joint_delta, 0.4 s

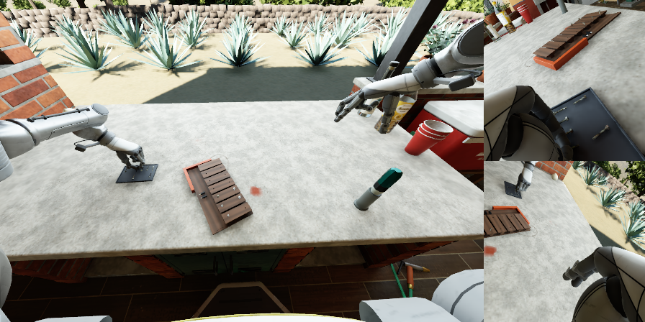R joints 122 101 -113 119 123 -51 -20, 539 -378 281, 0 0 -100, 64 77 0, 104, tips 9 -10 133, 26 112 135, 7 112 136, -11 43 71. L joints 71 64 -87 57 142 -76 -88, 637 446 7, -15 -1 -99, -8 100 0, 0, tips 19 -44 122, 20 -56 123, 7 -47 73, -11 -45 65. Torso joints 613. Base. Camera 135 -4 553, 69 -3 -72, -4 -100 0

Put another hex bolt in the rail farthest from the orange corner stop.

R500500500500500500500499t500500501i500500500m500500500r500500499 L500500500499500500499500t499496498i500502499m500500500r500500500 B500500500
